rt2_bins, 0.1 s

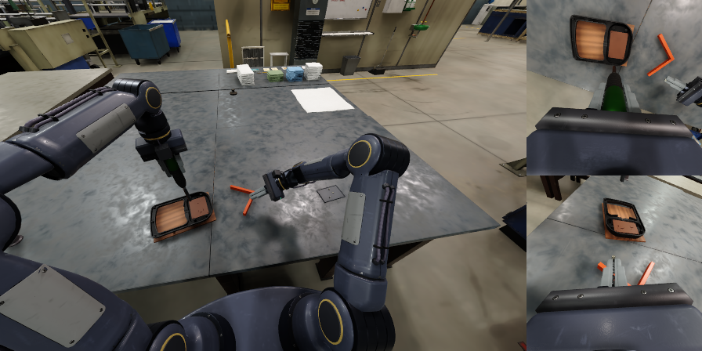R 502 -42 96, 0 88 -48, 93 17 31, 2. L 477 194 306, -1 0 -100, 30 -95 0, 30. Base. Head -9 46. Camera 53 -13 685, 68 -11 -72, -16 -99 0

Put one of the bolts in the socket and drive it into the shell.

0 126 145 127 140 145 122 254 132 112 128 127 129 136 254 128 128 128 128 128
